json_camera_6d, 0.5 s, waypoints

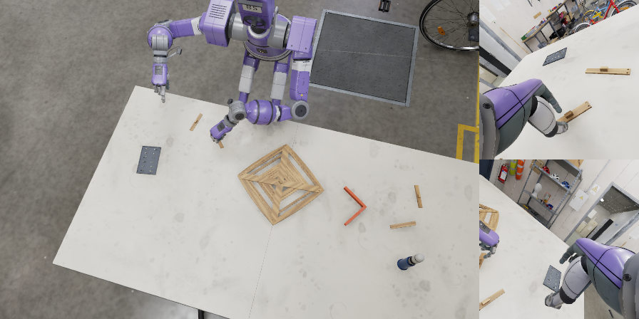R -337 -301 1714, 1 62 78, -10 78 -62, 49, tips 15 3 124, 15 90 125, 6 44 74, -10 40 66. L -100 -109 1855, 3 40 92, 89 -43 15, 11, tips 15 -28 124, 16 -64 125, 6 -44 74, -10 -40 66. Base. Camera 1689, -3 -40 -92
{"right": {"position": [-0.337, -0.301, 1.714], "rotation": [0.995, 0.072, -0.071, -0.101, 0.779, -0.619], "gripper": 0.049, "thumb": [0.015, 0.003, 0.124], "index": [0.015, 0.090, 0.125], "middle": [0.006, 0.044, 0.074], "ring": [-0.010, 0.040, 0.066]}, "left": {"position": [-0.100, -0.109, 1.855], "rotation": [-0.450, -0.813, 0.370, 0.892, -0.425, 0.151], "gripper": 0.011, "thumb": [0.015, -0.028, 0.124], "index": [0.016, -0.064, 0.125], "middle": [0.006, -0.044, 0.074], "ring": [-0.010, -0.040, 0.066]}, "base": [0.000, 0.000, 0.000]}

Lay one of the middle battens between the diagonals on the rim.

{"right": {"position": [-0.337, -0.300, 1.713], "rotation": [0.995, 0.072, -0.071, -0.101, 0.779, -0.619], "gripper": 0.049, "thumb": [0.015, 0.003, 0.124], "index": [0.015, 0.090, 0.125], "middle": [0.006, 0.043, 0.074], "ring": [-0.010, 0.040, 0.066]}, "left": {"position": [-0.109, -0.113, 1.856], "rotation": [-0.453, -0.810, 0.373, 0.891, -0.428, 0.154], "gripper": 0.011, "thumb": [0.015, -0.028, 0.124], "index": [0.016, -0.065, 0.125], "middle": [0.006, -0.043, 0.074], "ring": [-0.010, -0.040, 0.067]}, "base": [0.000, 0.000, 0.000]}
